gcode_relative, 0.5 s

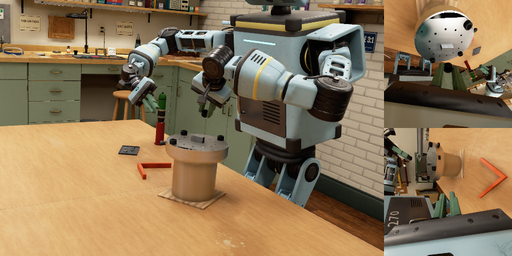R 376 -252 231, -13 86 -49, 44 -39 -81, 10. L 383 105 299, -25 -56 -79, 49 -78 39, 21. Base. Camera 1149 1226 572, -53 -82 -24, -85 52 8

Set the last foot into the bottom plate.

T1 G91 G1 X-15.0 Y-107.7 Z-60.1 A-28.0 B-6.2 C6.1 S10.0
T2 G91 G1 X-7.1 Y37.3 Z-34.6 A26.5 B-13.6 C-23.1 S0.5
